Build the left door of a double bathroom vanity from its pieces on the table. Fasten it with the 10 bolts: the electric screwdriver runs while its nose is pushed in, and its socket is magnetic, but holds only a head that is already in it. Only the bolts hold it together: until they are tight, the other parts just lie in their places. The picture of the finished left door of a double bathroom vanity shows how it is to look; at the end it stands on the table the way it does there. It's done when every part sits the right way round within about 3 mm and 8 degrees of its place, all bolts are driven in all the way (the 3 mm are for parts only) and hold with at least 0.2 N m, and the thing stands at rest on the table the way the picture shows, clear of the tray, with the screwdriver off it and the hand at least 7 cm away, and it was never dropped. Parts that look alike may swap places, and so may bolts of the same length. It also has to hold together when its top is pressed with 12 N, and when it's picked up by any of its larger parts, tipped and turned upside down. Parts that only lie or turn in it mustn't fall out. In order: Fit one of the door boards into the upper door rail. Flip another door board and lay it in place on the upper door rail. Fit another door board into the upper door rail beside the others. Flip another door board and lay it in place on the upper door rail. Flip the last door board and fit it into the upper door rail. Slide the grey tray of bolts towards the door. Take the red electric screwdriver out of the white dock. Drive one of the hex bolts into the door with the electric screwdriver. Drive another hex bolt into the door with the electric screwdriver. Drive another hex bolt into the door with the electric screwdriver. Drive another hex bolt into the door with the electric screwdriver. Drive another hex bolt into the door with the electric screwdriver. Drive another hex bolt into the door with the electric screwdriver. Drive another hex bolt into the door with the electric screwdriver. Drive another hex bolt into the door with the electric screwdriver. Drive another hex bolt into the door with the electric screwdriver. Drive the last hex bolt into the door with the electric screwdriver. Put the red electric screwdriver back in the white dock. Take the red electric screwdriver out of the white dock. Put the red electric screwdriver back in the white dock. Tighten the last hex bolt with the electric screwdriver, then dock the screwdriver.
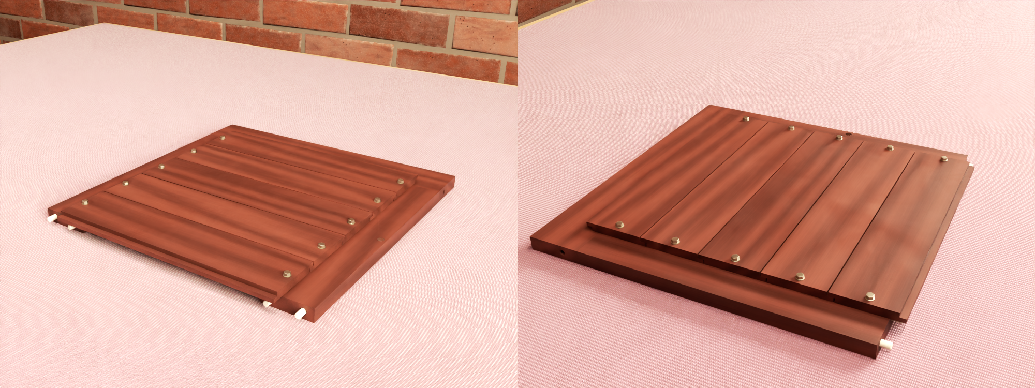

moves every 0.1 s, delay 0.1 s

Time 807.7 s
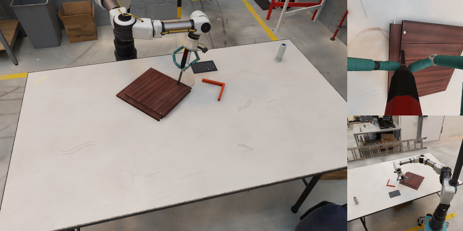C549 R510730531471592474418463457017t500483667i510507666m487509667e445654521

R506487508494500504500e520484510
R508485510498501500500e513480506
R515486519502503495500e512481507
R524487529506504492500
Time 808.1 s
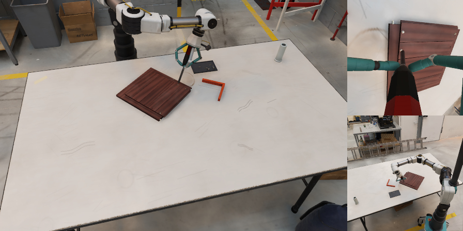C549 R513727533466589468420456460017t500483667i510507666m486509667e454649526

R532489537508506490500i497497498m511484489
R536491542509506489500
R538492544510507488500
R539492545510507488500
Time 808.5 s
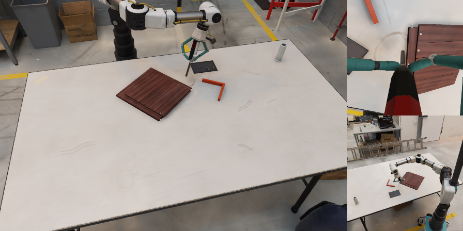C549 R523725545474594477413467462017t500483667i510507666m487509667e459646529

R538492544510507488500
R538492543510507488500
R538494542510507488500
R537496541510507489500
